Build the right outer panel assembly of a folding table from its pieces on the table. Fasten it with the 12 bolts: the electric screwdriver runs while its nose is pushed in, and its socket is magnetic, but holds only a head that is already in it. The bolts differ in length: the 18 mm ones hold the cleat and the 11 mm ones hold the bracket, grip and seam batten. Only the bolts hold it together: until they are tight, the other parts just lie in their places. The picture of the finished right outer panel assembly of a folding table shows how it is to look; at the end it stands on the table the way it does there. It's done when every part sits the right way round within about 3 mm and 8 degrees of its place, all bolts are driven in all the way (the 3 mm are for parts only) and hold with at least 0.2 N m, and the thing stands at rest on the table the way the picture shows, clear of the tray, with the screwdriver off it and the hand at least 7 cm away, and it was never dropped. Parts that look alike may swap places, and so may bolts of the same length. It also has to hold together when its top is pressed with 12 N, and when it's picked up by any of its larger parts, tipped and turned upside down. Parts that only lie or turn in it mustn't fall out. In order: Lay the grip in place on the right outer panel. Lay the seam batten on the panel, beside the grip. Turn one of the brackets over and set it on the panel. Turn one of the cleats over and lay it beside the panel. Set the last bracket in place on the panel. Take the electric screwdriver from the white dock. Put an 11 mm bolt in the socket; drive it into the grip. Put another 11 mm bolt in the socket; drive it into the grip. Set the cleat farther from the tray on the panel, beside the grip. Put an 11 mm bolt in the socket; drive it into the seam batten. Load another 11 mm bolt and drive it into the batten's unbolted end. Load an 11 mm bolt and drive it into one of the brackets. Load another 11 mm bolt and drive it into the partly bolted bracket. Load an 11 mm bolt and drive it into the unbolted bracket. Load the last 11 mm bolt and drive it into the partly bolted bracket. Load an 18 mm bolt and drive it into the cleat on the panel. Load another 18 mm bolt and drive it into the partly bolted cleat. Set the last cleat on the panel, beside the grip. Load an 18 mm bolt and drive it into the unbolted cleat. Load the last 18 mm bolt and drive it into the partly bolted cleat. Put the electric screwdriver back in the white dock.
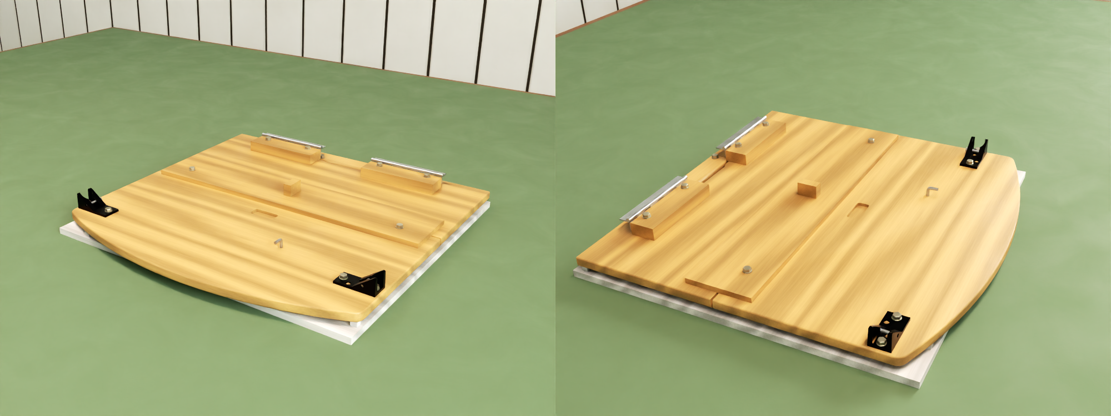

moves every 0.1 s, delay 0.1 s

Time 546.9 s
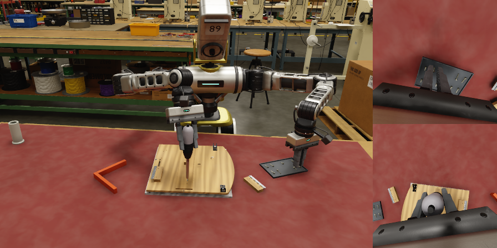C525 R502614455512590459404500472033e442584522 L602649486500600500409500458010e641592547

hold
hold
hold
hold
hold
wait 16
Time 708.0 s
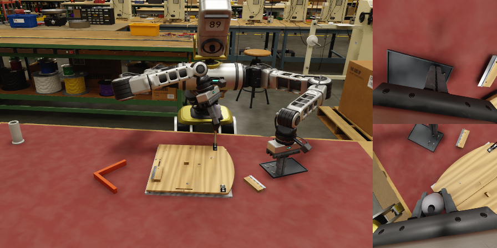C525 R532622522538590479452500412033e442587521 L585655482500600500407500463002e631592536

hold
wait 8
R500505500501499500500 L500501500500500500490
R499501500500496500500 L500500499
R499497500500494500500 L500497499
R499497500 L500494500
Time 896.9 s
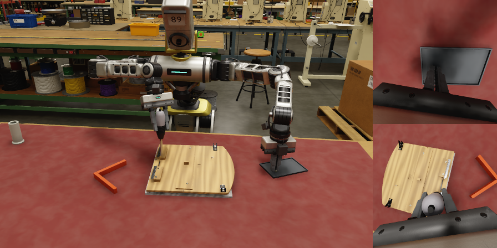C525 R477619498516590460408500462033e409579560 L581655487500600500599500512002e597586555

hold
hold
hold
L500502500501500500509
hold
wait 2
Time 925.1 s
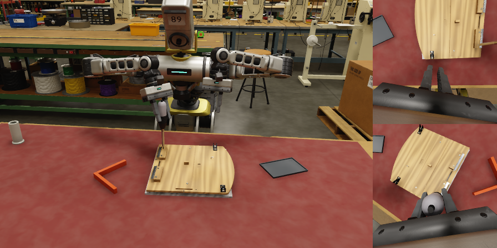C525 R479616511526590466420500440033e402578563 L528613527494598480405500531013e598576559

R500510500
R500510500
R500509500
hold
hold
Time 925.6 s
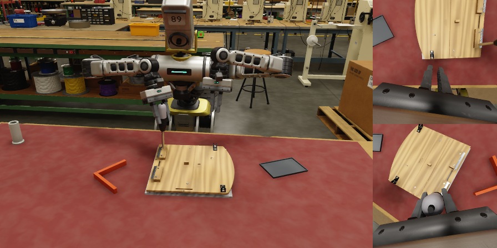C525 R479618511526590465420500439033e401579563 L528613527494598480405500531013e598576559

R501508499
hold
hold
hold
hold
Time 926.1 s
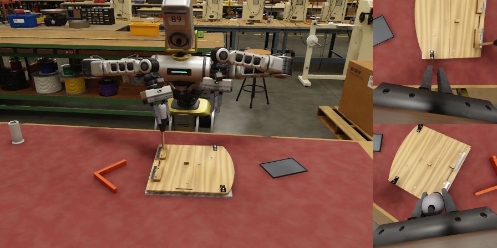C525 R479618511526590465420499439033e401579563 L528613527494598480405500531013e598576559

hold
Re500514498
hold
hold
hold
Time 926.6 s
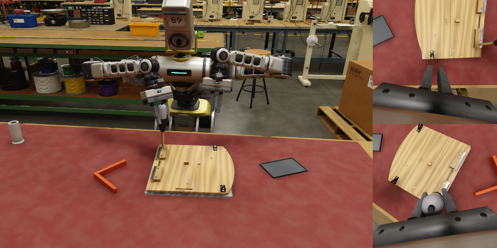C525 R479618511526590465420499439033e402582563 L528613527494598480405500531013e598577559

hold
hold
hold
hold
R500507500
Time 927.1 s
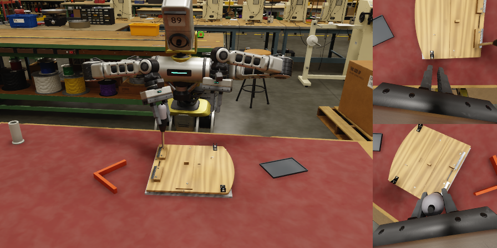C525 R479618511526590465420500440033e402582563 L528613527494598480405500531013e598577559

hold
hold
R501507499
hold
hold
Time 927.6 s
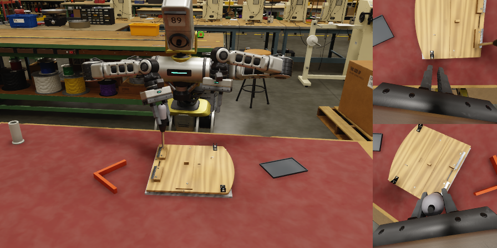C525 R479619511526590465420500439033e401582563 L528613527494598480405500531013e598577559

R500508500
hold
hold
hold
hold
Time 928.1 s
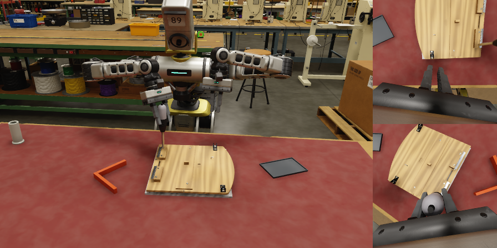C525 R479619511526590465420500439033e401582563 L528613527494598480405500531013e598577559

hold
hold
R501508499
hold
hold
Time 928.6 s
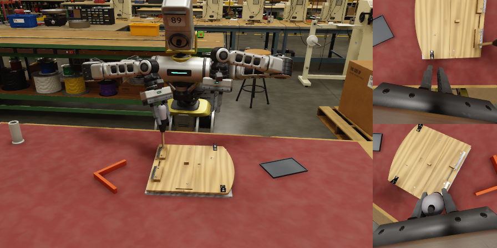C525 R479619511526590465420500439033e401583563 L528613527494598480405500531013e598577559

R500508499
hold
hold
hold
R501508500
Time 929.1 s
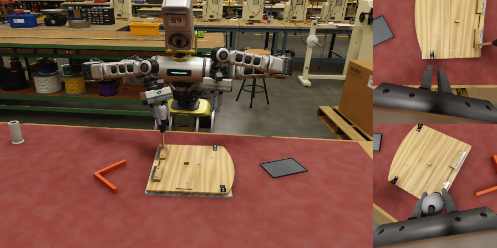C525 R479619511526590465420500439033e401583563 L528613527494598480405500531013e598577559

hold
hold
Re501518496
hold
hold
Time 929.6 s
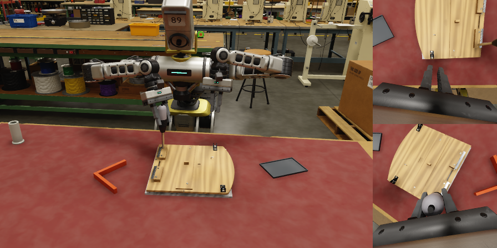C525 R479619511526590465420499439033e402585562 L528613527494598480405500531013e598576559

hold
hold
hold
R500507499
hold
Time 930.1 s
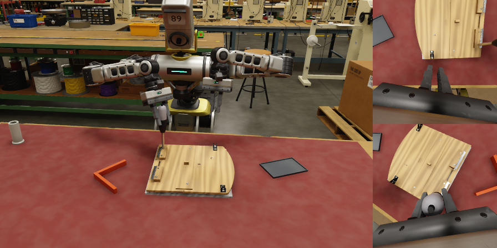C525 R479619511526590465420499440033e402586562 L528613527494598480405500531013e598576559

R500508499
hold
hold
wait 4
R501507500
hold
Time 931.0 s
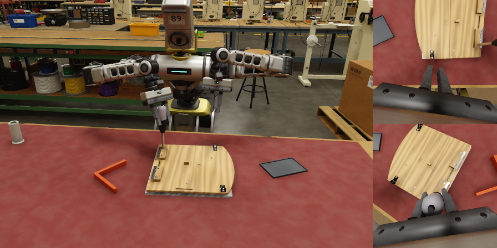C525 R479619511526590466420500439033e402586562 L528613527494598480405500531013e598576559

hold
R500508499
hold
hold
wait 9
Re501510499
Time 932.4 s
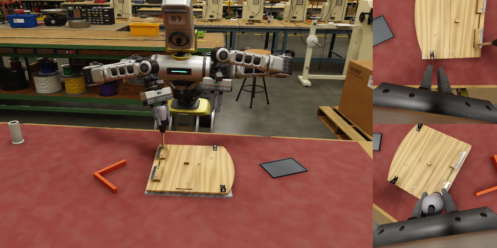C525 R479619511526590465420500439033e402586562 L528613527494598480405500531013e598576559

hold
hold
hold
R501505500500498500500
R501500500500495500500
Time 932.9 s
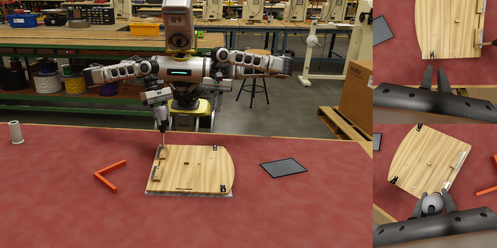C525 R479619511526590465420500439033e402588562 L528613527494598480405500531013e598577559

R501497500500495499500
R500498500
R500498500
R500495500
R500493500
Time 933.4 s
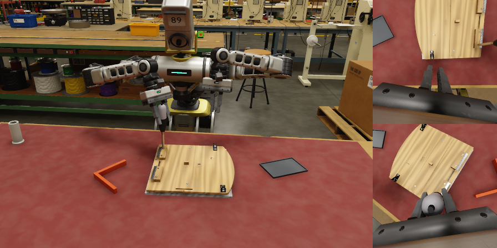C525 R479618511528590467424500435033e402588562 L528613527494598480405500531013e598577559

R500492500
R500495500
hold
hold
hold
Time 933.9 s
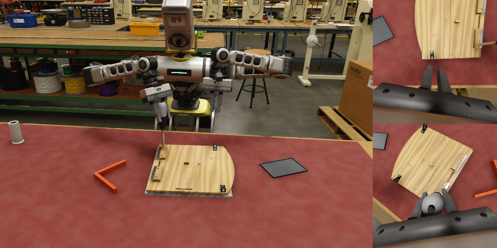C525 R479616511528590467424500435033e402587562 L528613527494598480405500531013e598577559

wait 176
R499498501
R499495501
R498487500
R494481500501502501500
R481480503503507501500
R467483506505512500500
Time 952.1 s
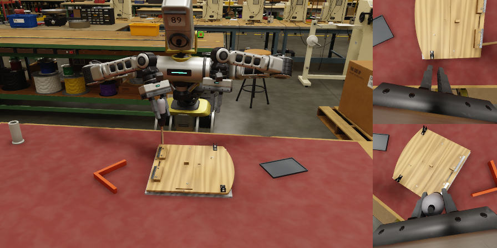C525 R477611511528590467423500436033e402584562 L528613527494598480405500531013e598577559

R458489509505515500500
R454493510506517500500
R451496510506518501500
R449496509506519501500
R447495509506520501500
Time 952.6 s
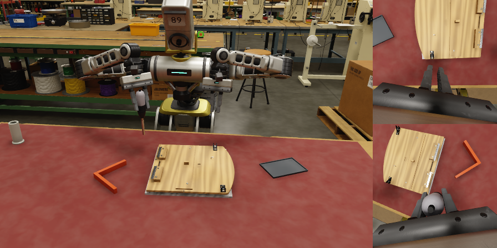C525 R455606515518594470408505460033e391582570 L528613527494598480405500531013e598577559

R447495510505520501500
R446496511505520502500
R446497511504520502500
R446497511504520502500
R446496511503520502500
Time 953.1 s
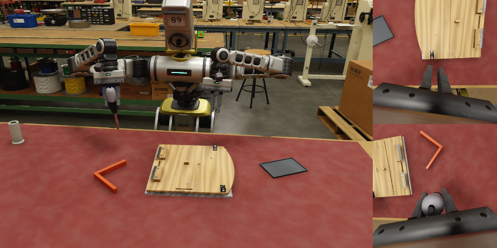C525 R426604520505596474400505497033e379582582 L528613527494598480405500531013e598577559

R448495510502519502500e487497522
R451495509502519502500
R450495510502519502500
R448495511501520503500e491497520
R447495511501521503500
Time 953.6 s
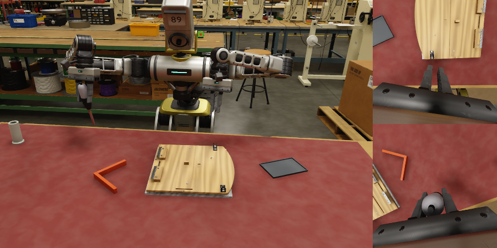C525 R398602525493597479406501533033e372582594 L528613527494598480405500531013e598576559

R449494510500520503500e494496516
R448495510500520503500
R447495511499520504500
R447496511499520504500
R447495511498520504500
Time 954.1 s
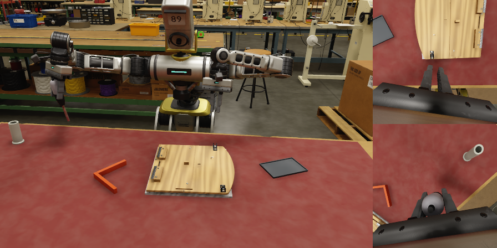C525 R369600531481597484425496566033e369581602 L528613527494598480405500531013e598576559

R446494510498520505500
R446493510497520505500
R447494510497520505500
R448495510496520505500
R451495509496518505500
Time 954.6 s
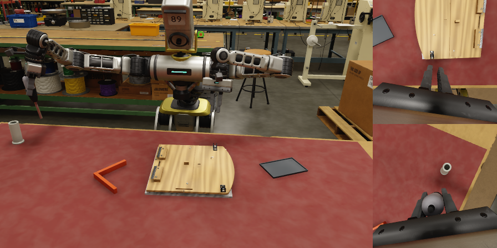C525 R340597536469594489455495589033e368580604 L528613527494598480405500531013e598576559

R455494508496517505500
R460494507496515505500
R466494505497512505500
R478496503498507503500
R490497500499503502500
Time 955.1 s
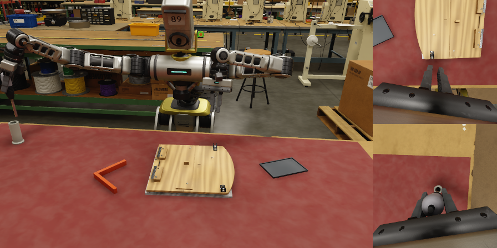C525 R316595541459591494484499599033e370578600 L528613527494598480405500531013e598576559

hold
hold
R501499499
hold
hold
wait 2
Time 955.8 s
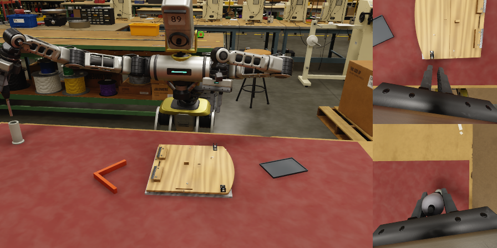C525 R314595540457590495487500599033e370577599 L528613527494598480405500531013e598576559

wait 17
R500501500
R500502500
R500507500
R501512500
R500519500
R501523500
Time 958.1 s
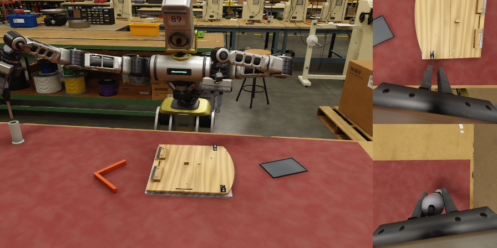C525 R314598540457590495487500599033e369579601 L528613527494598480405500531013e598576559

R501525501
R501525501
R501525500
R501525500
R500523500
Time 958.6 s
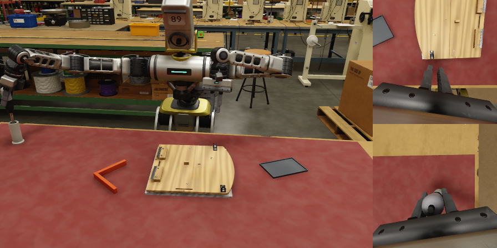C525 R314612540457590495487500599033e367585605 L528613527494598480405500531013e598576559

R500522501
R501519500
R500514500
R500509501
R501505501
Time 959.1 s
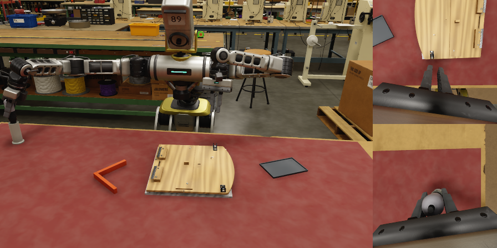C525 R314623540457590495487500599033e366589608 L528613527494598480405500531013e598576559

R501502500
hold
hold
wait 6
R501502500500500499529
hold
